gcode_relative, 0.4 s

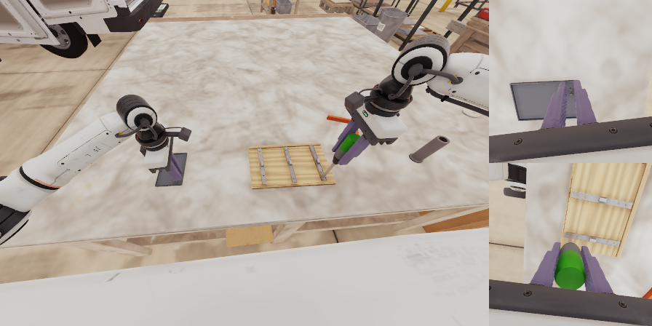R 405 -324 152, 1 2 -100, 100 -1 1, 37. L 450 191 51, 0 0 -100, -100 -6 0, 14. Base. Camera 141 -7 538, 56 -6 -82, -11 -99 0

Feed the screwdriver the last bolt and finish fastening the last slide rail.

T1 G91 G1 X0.0 Y0.0 Z0.0 A0.0 B0.0 C0.0 S27.2
T2 G91 G1 X-0.3 Y11.1 Z-13.0 A0.4 B3.7 C0.1 S14.1
